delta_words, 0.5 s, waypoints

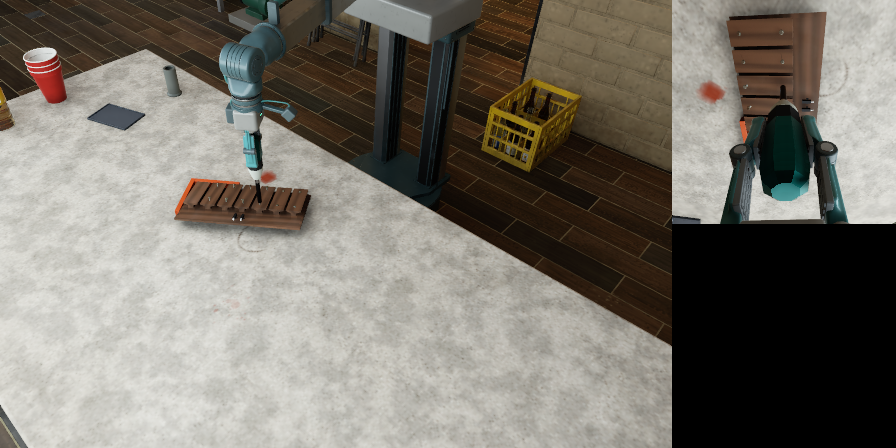R -190 754 1044, 0 100 -2, -13 -2 -99, 33. Base. Camera 936, 0 68 73, 100 0 0

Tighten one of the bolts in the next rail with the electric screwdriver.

R up 2 close 18
